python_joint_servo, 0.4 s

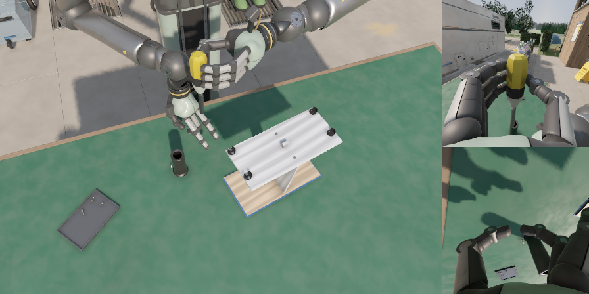R joints -17 24 -31 122 -1 -84 5, 342 -150 810, 24 -3 -97, 80 57 18, 14, tips 0 -16 129, 23 102 129, 0 15 131, -23 101 131. L joints 52 45 -89 127 10 -5 142, 431 -112 1162, 30 -95 2, -95 -30 -1, 27, tips 0 24 145, 23 -21 146, 0 -20 146, -23 -20 147. Torso joints 842. Base. Camera 863 -233 1634, -46 18 -87, 33 94 2
right.servo_j([-0.304, 0.423, -0.547, 2.134, -0.011, -1.472, 0.082])
right.gripper.move(0.014)
right.move_thumb(0.000, -0.016, 0.129)
right.move_index(0.023, 0.102, 0.129)
right.move_middle(0.000, 0.015, 0.131)
right.move_ring(-0.023, 0.101, 0.131)
left.servo_j([0.906, 0.787, -1.545, 2.210, 0.178, -0.085, 2.484])
left.gripper.move(0.027)
left.move_thumb(0.000, 0.024, 0.145)
left.move_index(0.023, -0.021, 0.146)
left.move_middle(0.000, -0.020, 0.146)
left.move_ring(-0.023, -0.020, 0.147)
torso.move(0.842)
base.move(0.000, 0.000, 0.000)

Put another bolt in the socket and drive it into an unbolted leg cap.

right.servo_j([-0.385, 0.545, -0.393, 2.155, -0.343, -1.187, -0.147])
right.move_ring(-0.023, 0.103, 0.128)
left.servo_j([0.908, 0.786, -1.544, 2.211, 0.177, -0.087, 2.486])
left.gripper.move(0.012)
left.move_thumb(0.000, 0.000, 0.135)
left.move_index(0.023, -0.007, 0.142)
left.move_middle(0.000, -0.008, 0.142)
left.move_ring(-0.023, -0.006, 0.142)
